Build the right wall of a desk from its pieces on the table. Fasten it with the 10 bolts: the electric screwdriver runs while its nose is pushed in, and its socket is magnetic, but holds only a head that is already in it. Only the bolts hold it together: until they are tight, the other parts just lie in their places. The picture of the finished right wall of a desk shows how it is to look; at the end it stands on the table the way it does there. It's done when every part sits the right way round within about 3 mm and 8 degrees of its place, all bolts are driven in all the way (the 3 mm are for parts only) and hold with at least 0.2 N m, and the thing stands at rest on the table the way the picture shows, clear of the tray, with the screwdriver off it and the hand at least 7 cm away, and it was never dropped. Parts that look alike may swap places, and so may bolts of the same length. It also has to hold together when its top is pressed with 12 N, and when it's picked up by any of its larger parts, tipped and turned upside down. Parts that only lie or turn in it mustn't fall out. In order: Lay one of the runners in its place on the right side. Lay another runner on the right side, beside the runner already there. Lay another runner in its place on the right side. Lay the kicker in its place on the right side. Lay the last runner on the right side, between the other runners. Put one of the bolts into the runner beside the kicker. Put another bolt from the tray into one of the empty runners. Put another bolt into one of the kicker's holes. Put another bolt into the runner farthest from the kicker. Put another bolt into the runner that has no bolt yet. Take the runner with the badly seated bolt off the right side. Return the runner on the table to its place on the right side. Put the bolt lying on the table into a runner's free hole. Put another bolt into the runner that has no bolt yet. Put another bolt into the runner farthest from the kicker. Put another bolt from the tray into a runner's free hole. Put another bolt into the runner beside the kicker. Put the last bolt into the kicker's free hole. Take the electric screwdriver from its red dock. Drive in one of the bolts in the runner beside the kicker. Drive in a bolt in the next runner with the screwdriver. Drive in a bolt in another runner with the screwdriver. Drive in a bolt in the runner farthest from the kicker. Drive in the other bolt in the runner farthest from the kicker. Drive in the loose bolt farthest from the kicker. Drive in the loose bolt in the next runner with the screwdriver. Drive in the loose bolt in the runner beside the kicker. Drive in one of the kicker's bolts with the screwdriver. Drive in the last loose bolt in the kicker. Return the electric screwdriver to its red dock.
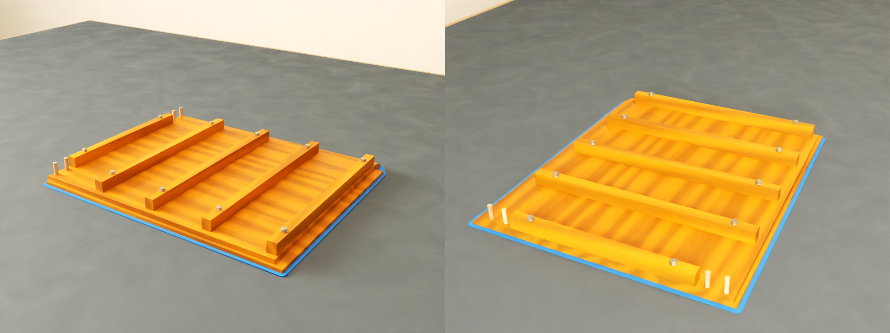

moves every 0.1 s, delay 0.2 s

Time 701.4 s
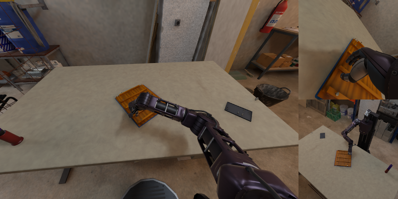C545 R479628344500600500437500578034t512516604i517563605m503563605r490564602l476565592e557593302 E495545

R498505499
R499505499
R499505499
R500504499
R500502498
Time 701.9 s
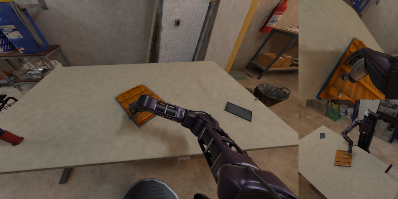C545 R479631344500600500437500578034t512516604i517563605m503563605r490564602l476565592e557594301 E495545

R501501497
R501500497
R501500498
R501499498
R501499497
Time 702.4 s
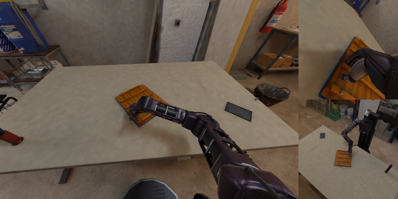C545 R480632343500600500437500578034t512516604i517563605m503563605r490564602l476565592e558595301 E495545

R501500497
R501500497
hold
hold
R500500499
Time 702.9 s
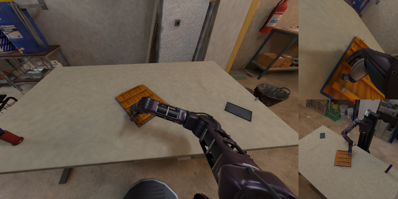C545 R481632342499600500437499578034t512516604i517563605m503563605r490564602l476565592e559595300 E495545

hold
Rm500499500
hold
hold
hold
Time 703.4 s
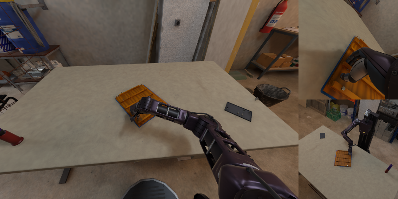C545 R481632342499600500437499578035t512516604i517563605m503563605r490564602l476565592e559595300 E495545

hold
hold
hold
hold
Rm500499501
hold
